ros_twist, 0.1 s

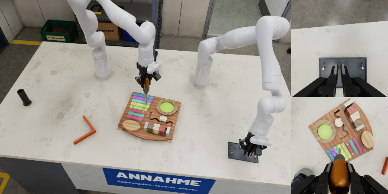R 326 -4 222, 0 1 -100, 76 -65 -1, 34. L 585 537 54, 18 -2 -98, -9 -100 0, 8. Camera 1191 87 1103, -65 -7 -75, -11 99 0

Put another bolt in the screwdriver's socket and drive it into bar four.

right_twist: {linear: {x: 0.000, y: 0.000, z: 0.000}, angular: {x: 0.00, y: 0.00, z: 0.00}}
right_gripper: {position: 0.000}
left_twist: {linear: {x: 0.017, y: -0.002, z: -0.050}, angular: {x: -0.01, y: -0.02, z: 0.00}}
left_gripper: {position: 0.009}
